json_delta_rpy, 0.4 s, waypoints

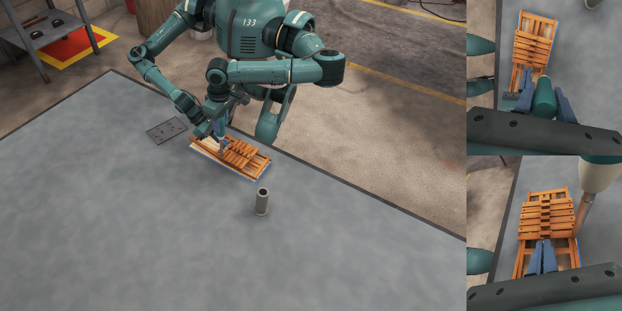R 378 128 809, -13 72 -68, 98 17 -1, 2. L 431 155 961, -1 1 -100, 100 1 -1, 34. Base. Camera 1038 621 1704, -53 -37 -76, -57 82 0

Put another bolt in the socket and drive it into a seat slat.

{"right": {"position": {"x": 0.2, "y": -0.3, "z": -3.1}, "rotation": {"roll": -0.4, "pitch": -0.1, "yaw": 0.0}, "grip": 0.00}, "left": {"position": {"x": 0.0, "y": 0.1, "z": -6.0}, "rotation": {"roll": -0.2, "pitch": 0.0, "yaw": -0.1}, "grip": 0.00}, "base": {"forward": 0.1, "left": 0.1, "turn_left": 0.0}}
